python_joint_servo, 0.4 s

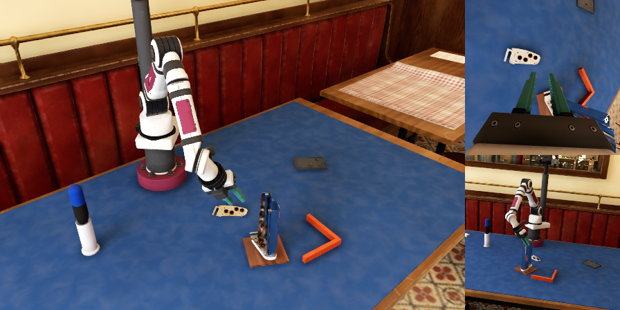R joints 61 38 105 18 70 -19, 279 -236 103, 34 47 -82, 93 -3 36, 26. Camera 354 -1134 804, -8 85 -52, 100 9 0
arm.servo_j([1.059, 0.671, 1.824, 0.316, 1.227, -0.338])
arm.gripper.move(0.026)

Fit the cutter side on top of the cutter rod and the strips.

arm.servo_j([0.984, 0.650, 1.860, 0.240, 1.148, -0.476])
